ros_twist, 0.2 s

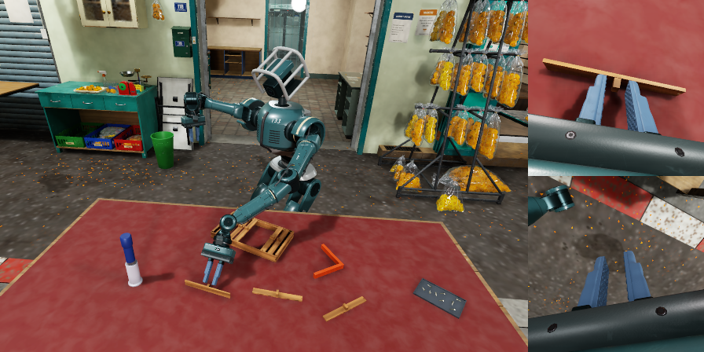R 400 -250 1035, 0 0 -100, 99 -13 0, 20. L 737 411 789, 65 39 -65, 51 -86 -1, 24. Base. Camera 1135 1116 1625, -59 -66 -47, -75 66 3

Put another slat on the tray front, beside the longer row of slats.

right_twist: {linear: {x: 0.000, y: 0.000, z: 0.000}, angular: {x: 0.00, y: 0.00, z: 0.00}}
right_gripper: {position: 0.020}
left_twist: {linear: {x: 0.007, y: 0.004, z: -0.040}, angular: {x: 0.00, y: 0.00, z: 0.00}}
left_gripper: {position: 0.024}
cmd_vel: {linear: {x: 0.000, y: 0.000}, angular: {z: 0.00}}
